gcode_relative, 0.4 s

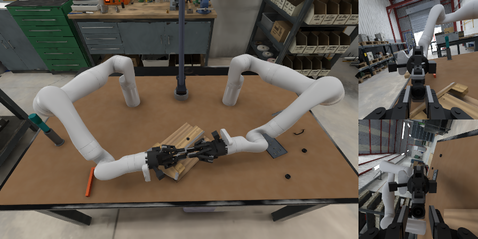R 539 -18 144, -19 98 -1, 21 3 -98, 33. L 529 33 142, 19 -98 2, -96 -19 -21, 21. Camera 879 -33 772, -65 1 -76, 2 100 0

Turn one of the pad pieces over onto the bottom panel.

T1 G91 G1 X2.2 Y-28.8 Z1.3 A-1.0 B0.1 C0.2 S33.1
T2 G91 G1 X0.0 Y0.0 Z0.0 A0.0 B0.0 C0.0 S16.8
